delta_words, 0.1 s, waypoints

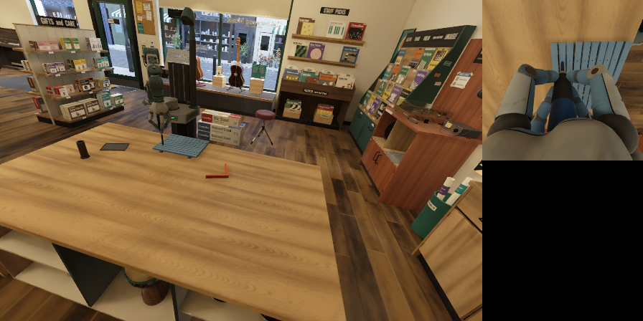R -462 521 1214, 0 100 0, 85 0 53, 25, tips 0 -23 156, 23 0 155, 0 22 156, -21 0 156. Base. Camera 695, 5 51 86, 99 -10 0

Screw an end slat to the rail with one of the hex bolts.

R down 1 away 1 tipaway 0 close 15t501517491i467498477m505477488r520498490
